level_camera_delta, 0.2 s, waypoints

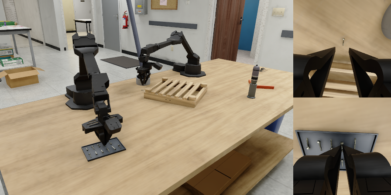R -164 497 751, 0 100 1, 82 0 57, 2. L -15 455 1381, -4 100 -4, 42 5 91, 28. Camera 512, 0 37 93, 100 0 0

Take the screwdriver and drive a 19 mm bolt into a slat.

R500500500500500500499 L509485499496493504508
